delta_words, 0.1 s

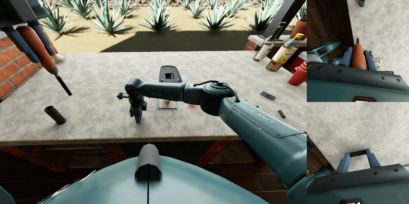R -77 513 369, 0 100 0, 9 0 100, 48. L -301 139 307, 0 100 0, 32 0 95, 34. Base. Camera 535, 0 73 68, 100 0 0

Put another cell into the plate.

R up 2 close 6 L up 1 close 34 B500500500
